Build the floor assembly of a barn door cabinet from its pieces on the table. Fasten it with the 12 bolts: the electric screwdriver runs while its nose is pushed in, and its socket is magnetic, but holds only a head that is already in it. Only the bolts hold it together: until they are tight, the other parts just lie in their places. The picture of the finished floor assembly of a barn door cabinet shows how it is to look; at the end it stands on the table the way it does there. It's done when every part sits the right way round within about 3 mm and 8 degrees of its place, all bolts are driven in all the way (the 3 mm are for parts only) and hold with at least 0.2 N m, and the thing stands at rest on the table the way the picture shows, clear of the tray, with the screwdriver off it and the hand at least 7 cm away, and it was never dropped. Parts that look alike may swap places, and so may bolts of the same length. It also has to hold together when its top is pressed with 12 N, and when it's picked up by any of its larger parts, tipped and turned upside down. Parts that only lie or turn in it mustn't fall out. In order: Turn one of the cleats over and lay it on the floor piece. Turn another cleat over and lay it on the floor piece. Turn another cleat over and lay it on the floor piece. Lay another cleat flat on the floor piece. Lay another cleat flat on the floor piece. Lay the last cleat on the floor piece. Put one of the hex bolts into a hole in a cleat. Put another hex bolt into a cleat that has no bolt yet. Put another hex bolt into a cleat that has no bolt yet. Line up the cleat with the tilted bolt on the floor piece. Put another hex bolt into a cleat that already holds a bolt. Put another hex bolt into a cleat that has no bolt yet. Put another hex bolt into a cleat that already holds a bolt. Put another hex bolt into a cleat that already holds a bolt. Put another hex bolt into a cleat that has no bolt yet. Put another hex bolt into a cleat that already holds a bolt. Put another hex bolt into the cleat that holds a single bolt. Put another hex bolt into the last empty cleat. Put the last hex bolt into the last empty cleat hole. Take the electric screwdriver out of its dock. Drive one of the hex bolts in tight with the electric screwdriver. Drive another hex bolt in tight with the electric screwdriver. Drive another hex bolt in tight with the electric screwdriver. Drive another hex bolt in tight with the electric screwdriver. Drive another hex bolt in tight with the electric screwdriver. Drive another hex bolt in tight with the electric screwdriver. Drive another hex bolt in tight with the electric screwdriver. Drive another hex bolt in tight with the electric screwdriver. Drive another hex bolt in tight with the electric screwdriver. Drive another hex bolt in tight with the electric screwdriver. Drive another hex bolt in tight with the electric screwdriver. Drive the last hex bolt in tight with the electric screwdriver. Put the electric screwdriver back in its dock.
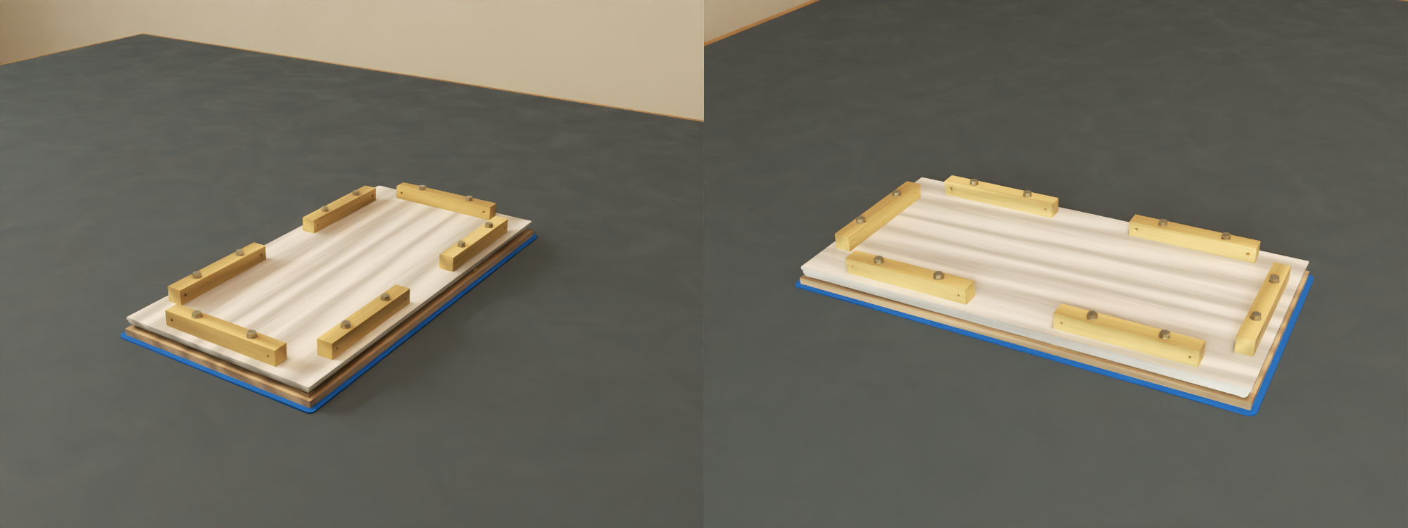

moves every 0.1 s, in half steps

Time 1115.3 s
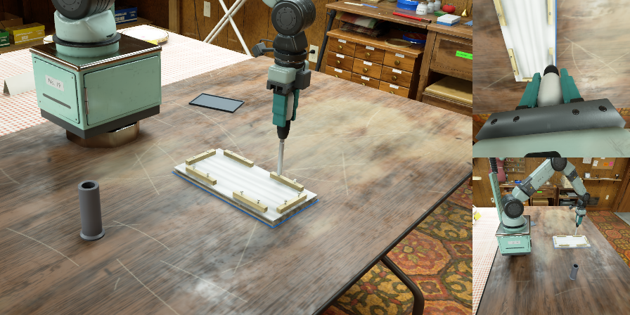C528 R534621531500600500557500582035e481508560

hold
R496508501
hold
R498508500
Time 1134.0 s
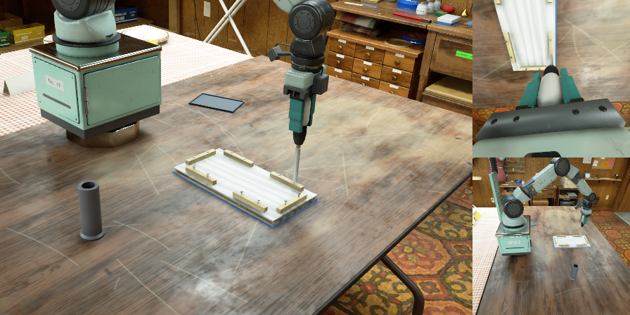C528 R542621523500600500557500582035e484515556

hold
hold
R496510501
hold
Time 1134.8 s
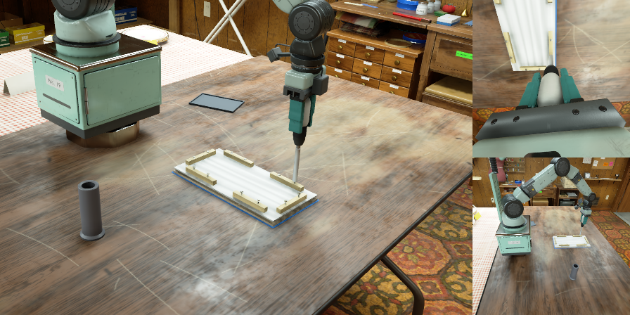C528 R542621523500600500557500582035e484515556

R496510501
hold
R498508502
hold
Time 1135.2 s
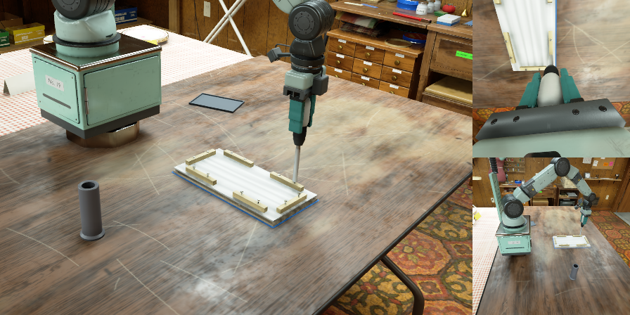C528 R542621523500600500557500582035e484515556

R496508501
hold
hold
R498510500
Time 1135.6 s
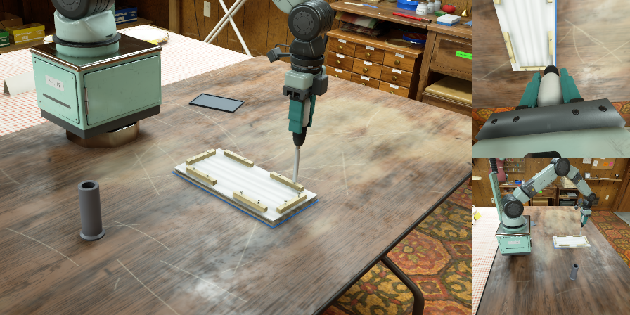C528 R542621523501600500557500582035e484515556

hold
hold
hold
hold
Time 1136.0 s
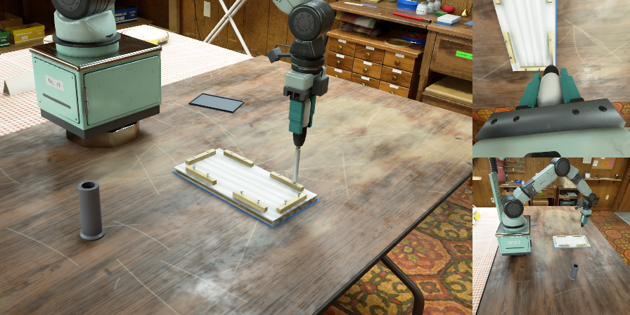C528 R542621523500600500557500582035e484515556

hold
R498510500
hold
hold
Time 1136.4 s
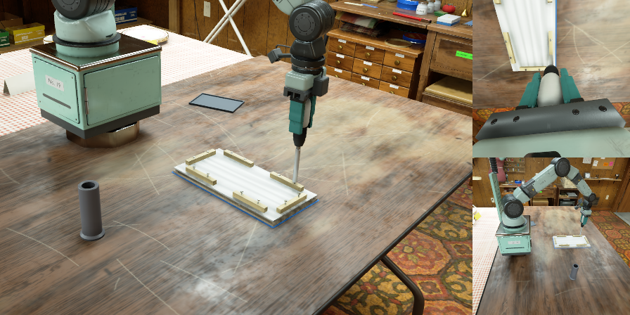C528 R542622523500600500557500582035e485516556

hold
R496510501
hold
hold
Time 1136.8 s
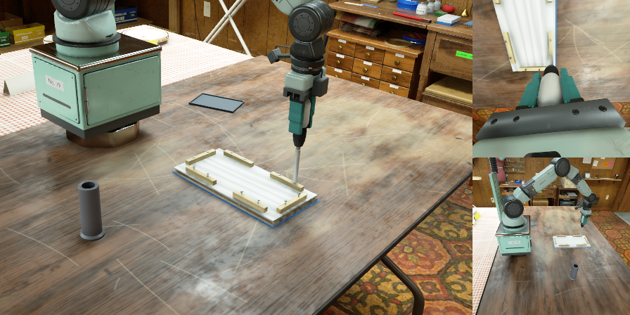C528 R542622523500600500557500582035e485516556

hold
hold
R498510502
hold
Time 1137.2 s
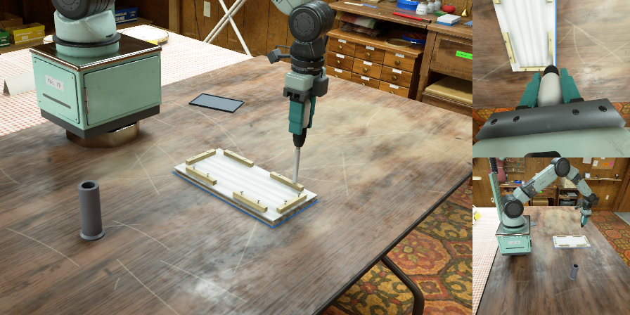C528 R542622523500600500557500582035e485516556

hold
hold
hold
hold
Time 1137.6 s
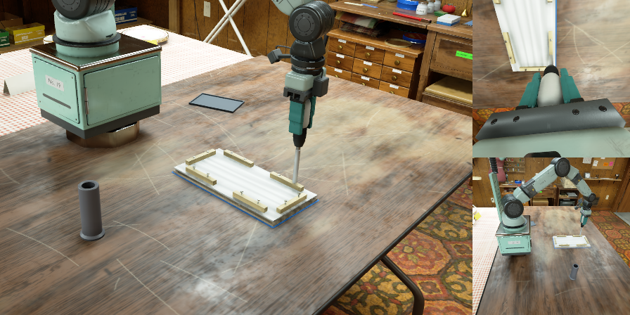C528 R542622523500600500557500582035e485516556

hold
hold
R498510500
hold
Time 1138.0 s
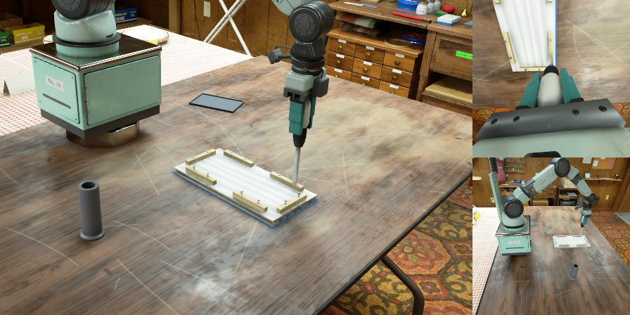C528 R542622523500600500557500582035e485516556

hold
R496508501
hold
hold
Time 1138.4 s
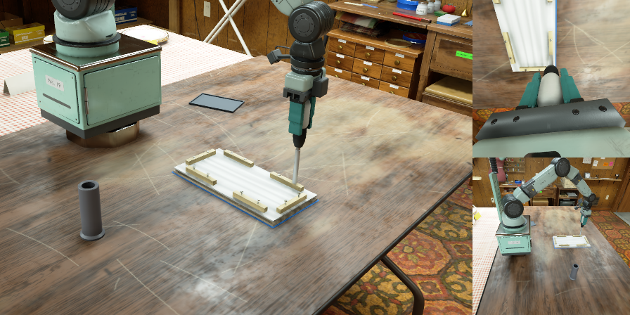C528 R542622523500600500557500582035e485516556

hold
hold
hold
hold
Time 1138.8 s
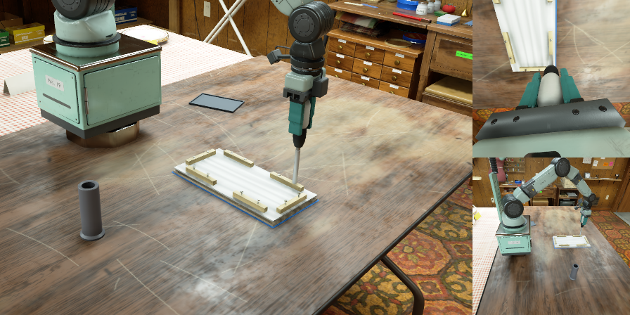C528 R542622523500600500557500582035e485516556

hold
R498508500
hold
hold
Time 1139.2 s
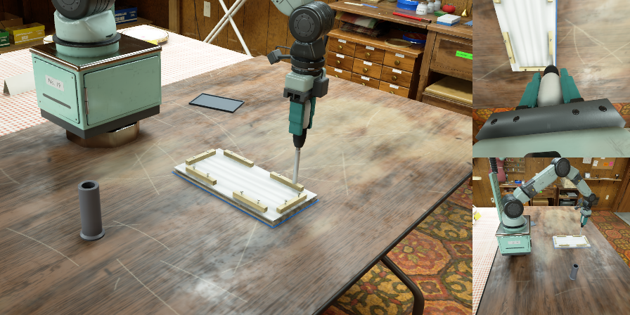C528 R542622523500600500557500582035e485516556

hold
hold
hold
hold
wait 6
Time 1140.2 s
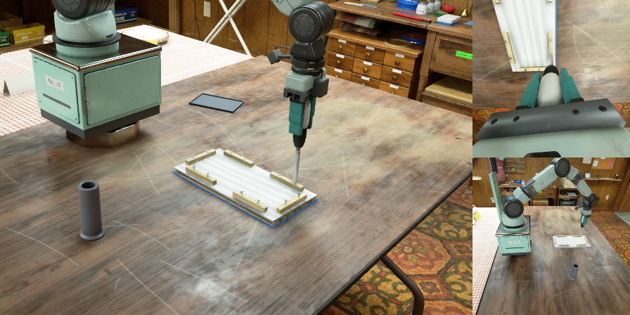C528 R542622523500600500557500582035e485516556

hold
hold
hold
hold
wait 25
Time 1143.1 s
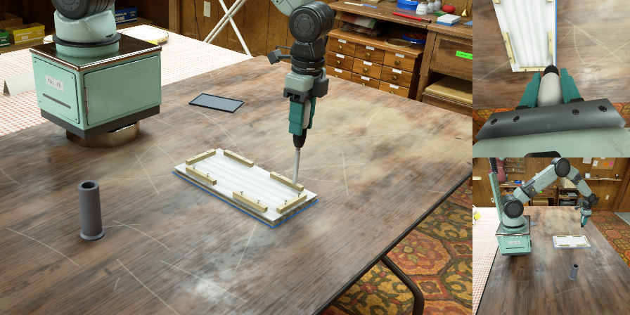C528 R542622523500600500557500582035e485516556

hold
hold
hold
hold
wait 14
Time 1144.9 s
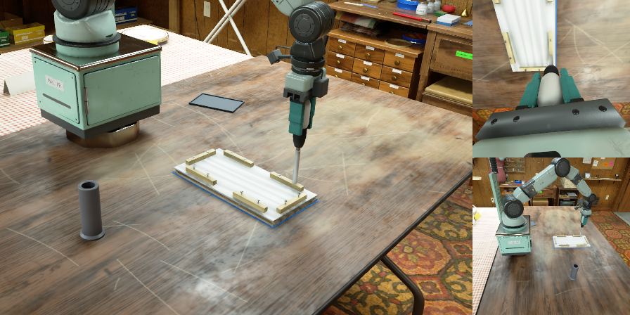C528 R542622523500600500557500582035e485516556

hold
hold
hold
hold
hold
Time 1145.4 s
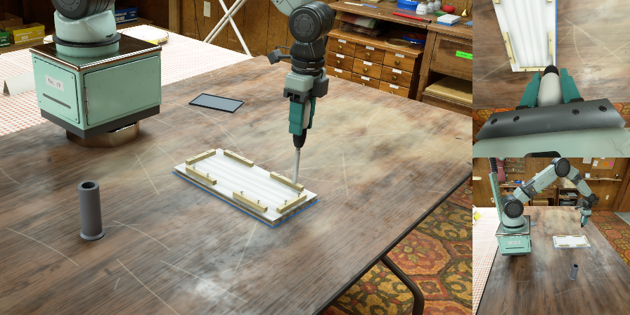C528 R542622523500600500557500582035e485516556

hold
hold
hold
hold
hold
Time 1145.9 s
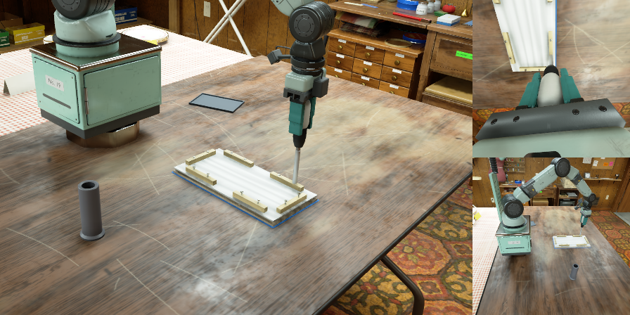C528 R542622523500600500557500582035e485516556

hold
hold
hold
hold
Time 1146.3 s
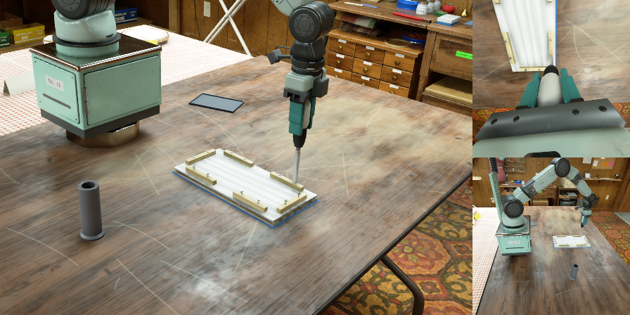C528 R542622523500600500557500582035e485516556

hold
hold
hold
R498504500
R500498498
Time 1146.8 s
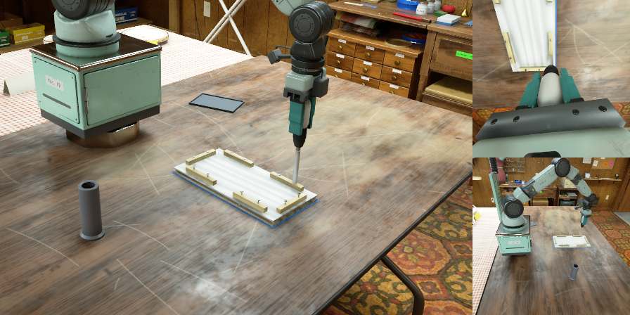C528 R542622523500600500557500582035e485516556

R502488498
R503478495
R505468483
R506470458
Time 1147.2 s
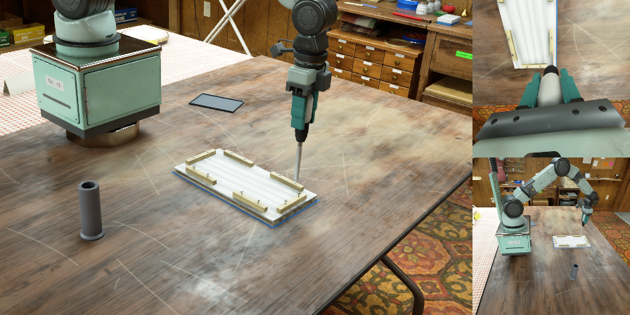C528 R543618521499600500557500582035e484515556

R507482442
R508492439
R508500449
R506504458
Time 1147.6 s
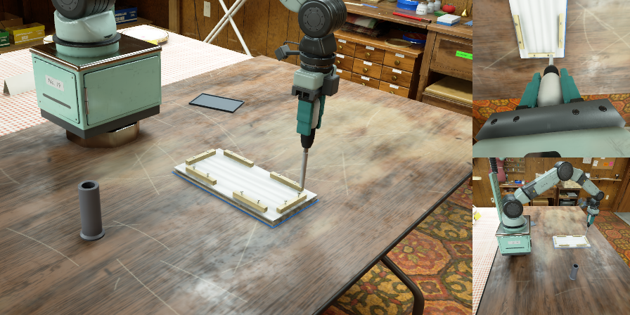C528 R545617509499600500557500582035e484520550

R503504473
R502500487
hold
hold
hold
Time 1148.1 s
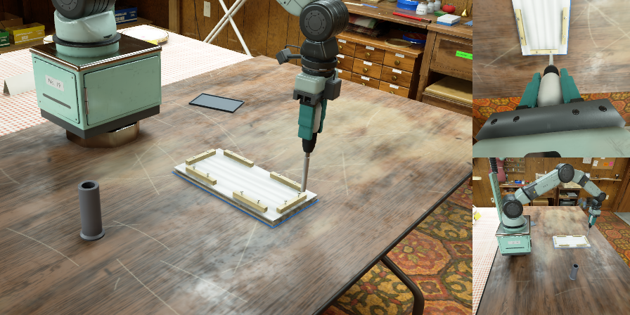C528 R545617507499600500557500582035e485522548

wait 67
R498500502
R493502505
R491504508
R493506507
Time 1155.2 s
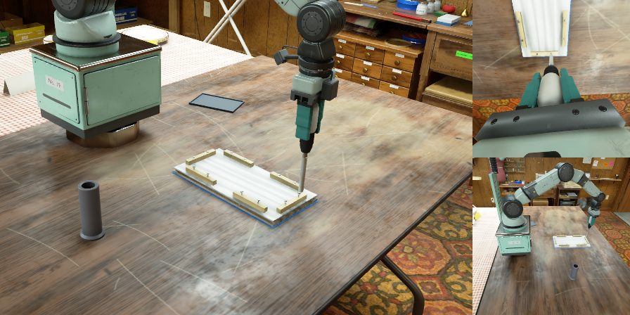C528 R544618508500600500557500582035e484521548

R497506505
R498504502
R498502502
hold
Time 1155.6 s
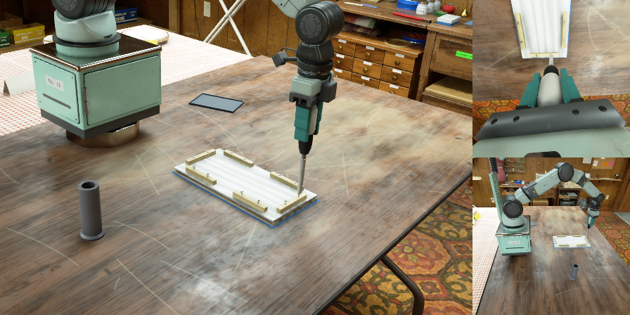C528 R543619509499600500557500582035e484521548

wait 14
R500500500
R500502500
R500504498
hold
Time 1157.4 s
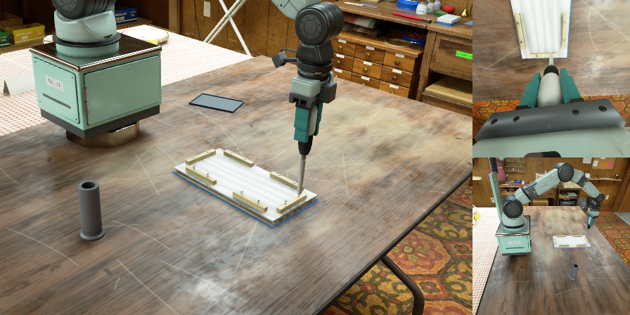C528 R543620508499600500557500582035e485521548

R498502498
hold
R498502500
hold
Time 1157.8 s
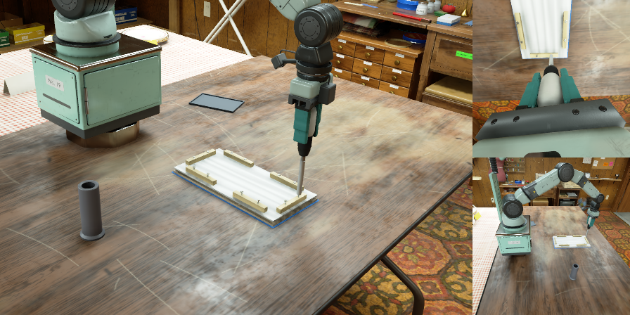C528 R543620508500600500557500582035e484521548

R498504500
hold
hold
R498506502
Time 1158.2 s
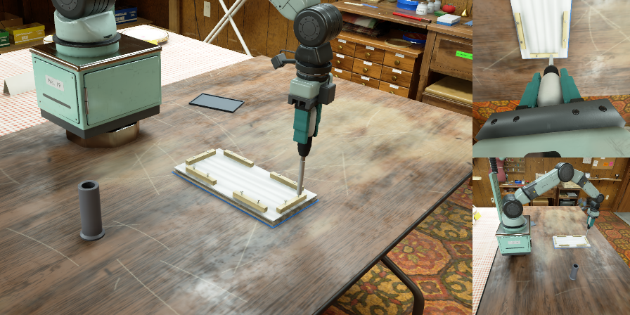C528 R543620508500600500557500582035e484521548

hold
hold
R498504500
hold
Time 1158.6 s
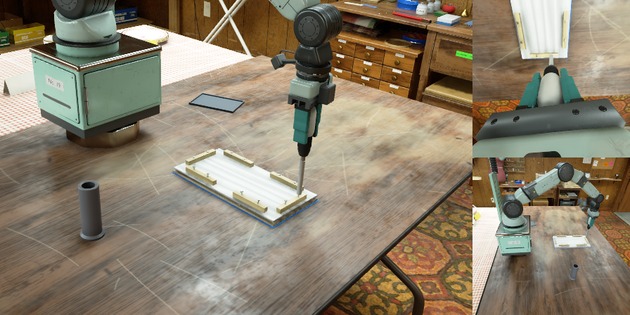C528 R543620508500600500557500582035e484521548

hold
hold
hold
hold
hold
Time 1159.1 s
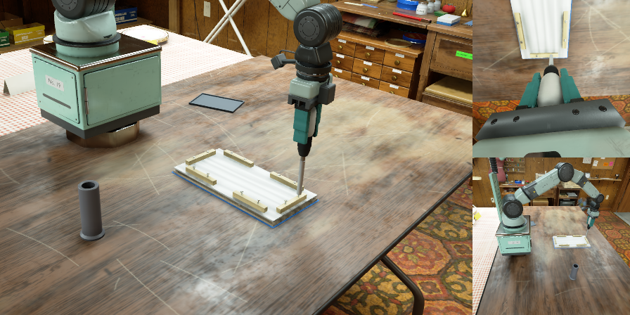C528 R543620508500600500557500582035e484521548

hold
hold
hold
hold
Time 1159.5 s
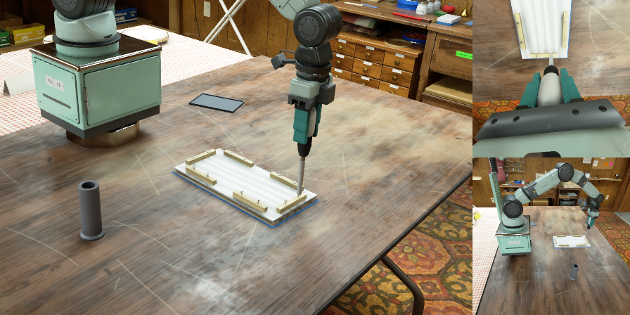C528 R543620508500600500557500582035e484521548

hold
hold
hold
hold
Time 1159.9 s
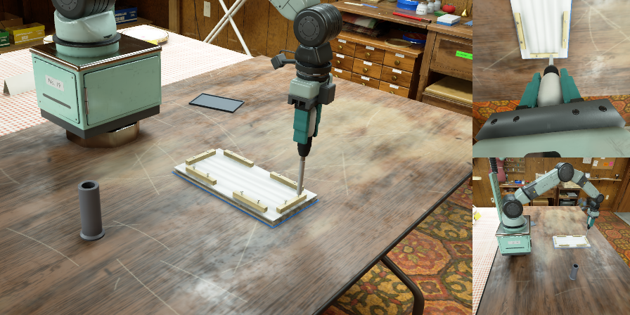C528 R543620508500600500557500582035e484521548

hold
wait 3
R498506502
R498508502
R498510502
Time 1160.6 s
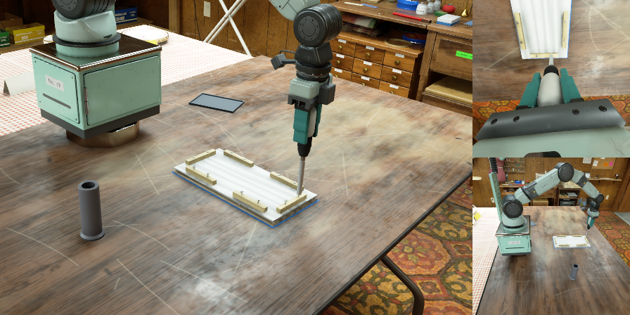C528 R543620508500600500557500582035e484521548

R496512503
R496512503
hold
hold
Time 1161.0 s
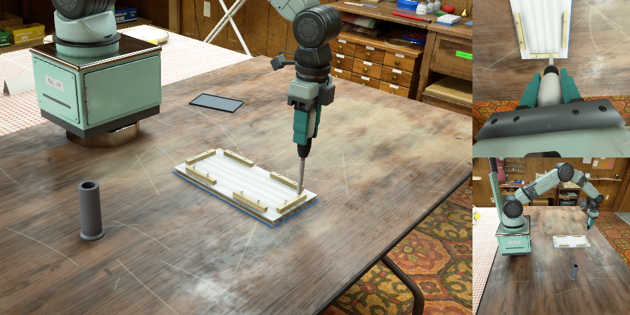C528 R543621509500600500557500582035e484521548

hold
hold
hold
hold
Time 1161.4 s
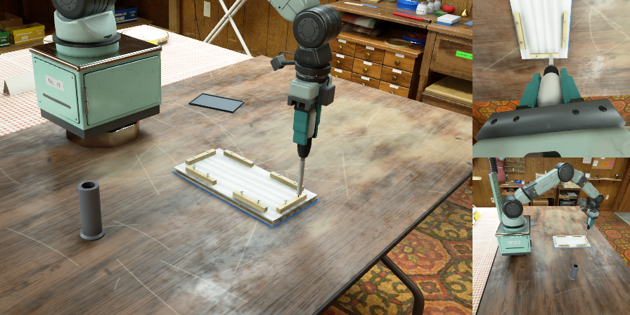C528 R543621509500600500557500582035e484521548

hold
hold
hold
hold
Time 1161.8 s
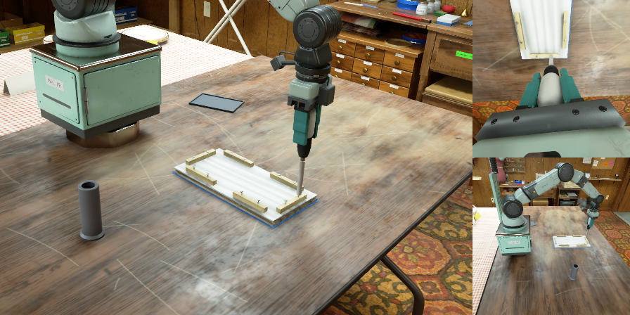C528 R543621509500600500557500582035e484521548

hold
hold
hold
hold
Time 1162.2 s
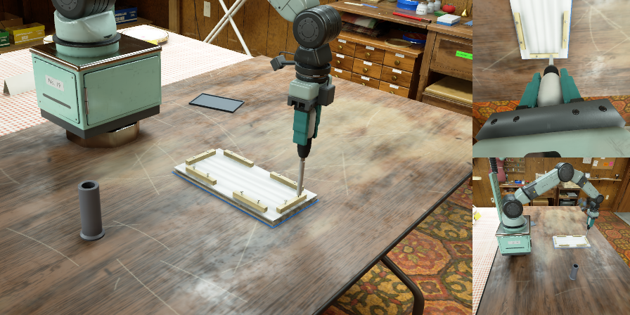C528 R543621509500600500557500582035e484521548

hold
hold
hold
hold
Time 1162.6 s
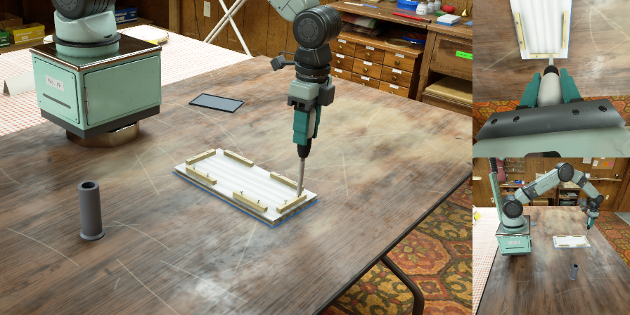C528 R543621509500600500557500582035e484521548

hold
hold
hold
R498510500
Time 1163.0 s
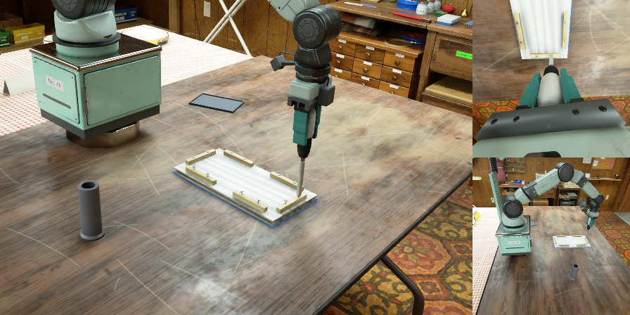C528 R543621509500600500557500582035e485521548

hold
R496510501
R496510503
hold
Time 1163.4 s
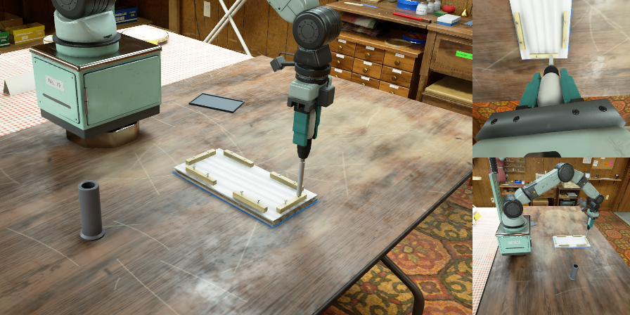C528 R543621508500600500557500582035e485521548

hold
R496510503
R496512503
hold
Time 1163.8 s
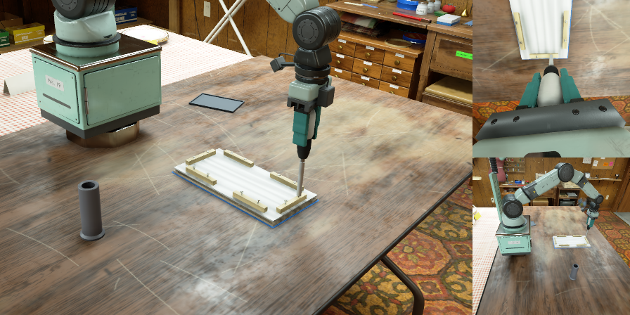C528 R543622509500600500557500582035e485521548

hold
hold
hold
hold
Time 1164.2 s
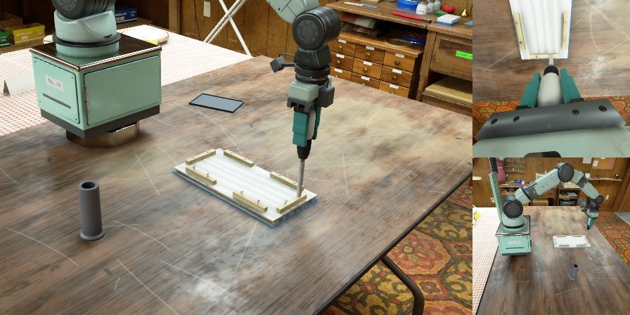C528 R543622509500600500557500582035e485522548

hold
hold
hold
R498510500
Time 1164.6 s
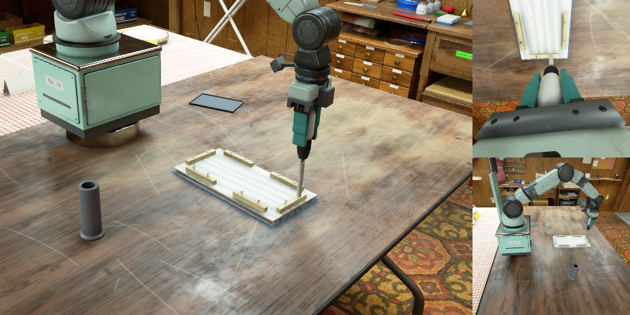C528 R543622509500600500557500582035e485522548

hold
hold
hold
hold
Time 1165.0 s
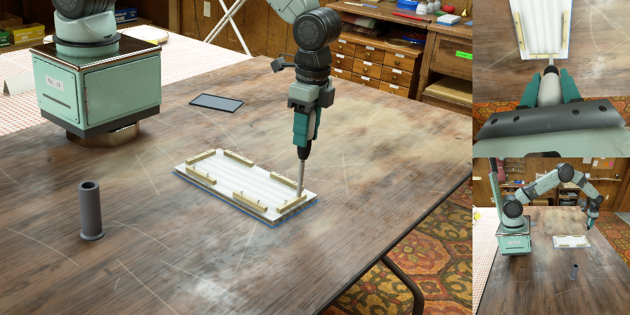C528 R543622508500600500557500582035e485522548

R496510503
hold
hold
hold
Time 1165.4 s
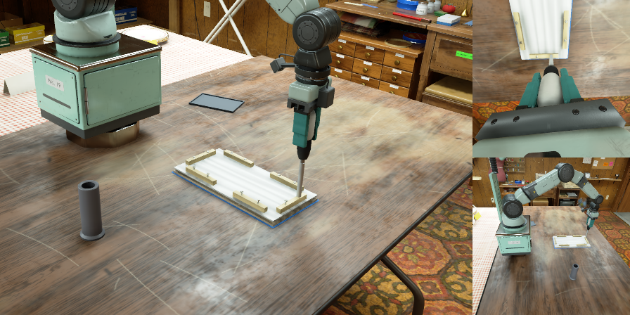C528 R543622509500600500557500582035e485522548

hold
hold
R498510500
hold
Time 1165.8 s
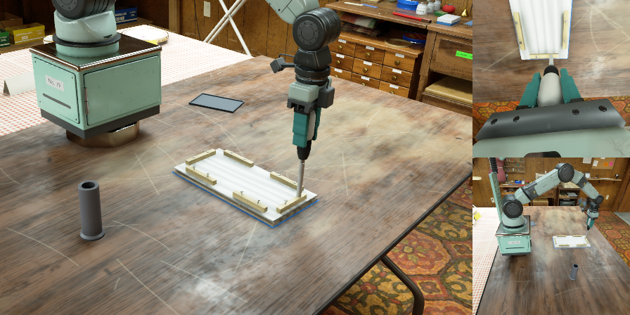C528 R543622508500600500557500582035e485522548

hold
hold
hold
hold
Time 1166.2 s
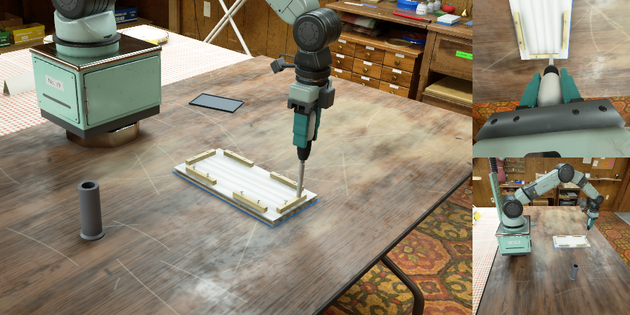C528 R543622508500600500557500582035e485522548

hold
hold
hold
hold
